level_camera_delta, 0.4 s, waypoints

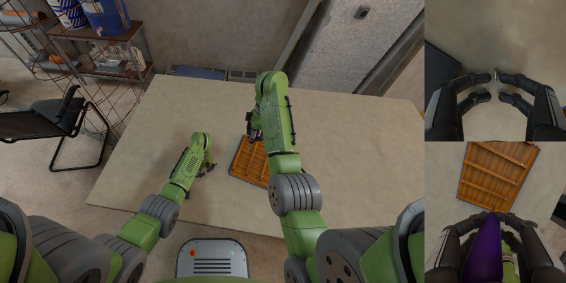R 171 593 424, -2 100 -1, 0 -1 -100, 8, tips 19 -19 145, 18 5 145, -18 6 145, -18 -20 145. L -42 837 382, 2 100 -3, 81 0 59, 11, tips 19 13 130, 18 -14 130, -18 -14 130, -18 14 130. Base. Head 0 56. Camera 1595, 0 83 56, 100 0 0

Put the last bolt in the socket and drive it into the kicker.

R500499500500500500492t497515494i507474483m507478487r507527487 L500503499499500500489t500493500i500506500m500508500r500492500 B500500500
